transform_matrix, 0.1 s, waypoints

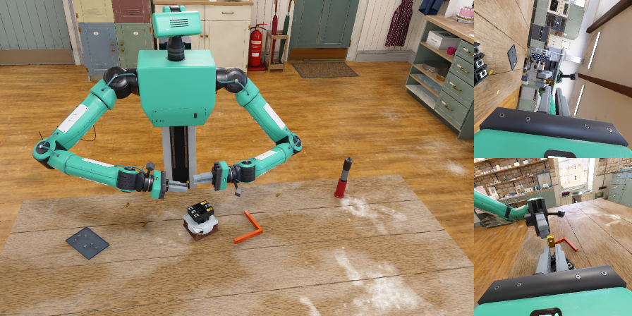R 520 -1 223, 1 97 -26, 100 -1 -1, 10. L 506 46 248, 19 -98 5, 5 6 100, 10. Base. Camera 1636 -33 1166, -80 16 -58, 16 99 5
right matrix: 0.008 1.000 0.006 0.520 0.258 -0.007 0.966 -0.001 0.966 -0.006 -0.258 0.223; gripper: 0.010
left matrix: 0.980 0.048 0.193 0.506 0.190 0.061 -0.980 0.046 -0.059 0.997 0.051 0.248; gripper: 0.010
base: 0.000 0.000 0.000

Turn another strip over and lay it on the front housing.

right gripper: 0.008
left matrix: 0.980 0.048 0.194 0.511 0.191 0.061 -0.980 0.040 -0.058 0.997 0.050 0.249
